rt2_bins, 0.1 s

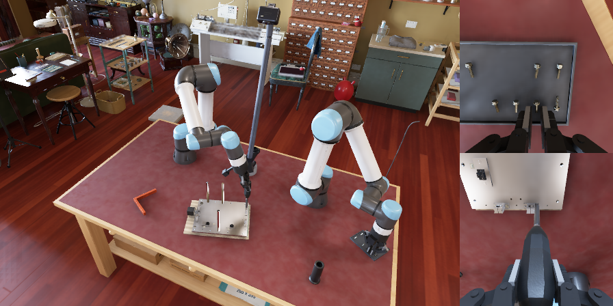R 332 119 214, -11 31 -94, -94 -34 -1, 32. L 299 740 31, 0 0 -100, 55 83 0, 10. Camera 1371 488 1252, -72 -33 -61, -42 91 2

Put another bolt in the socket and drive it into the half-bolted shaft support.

0 128 128 128 128 128 128 189 128 128 128 128 128 128 216
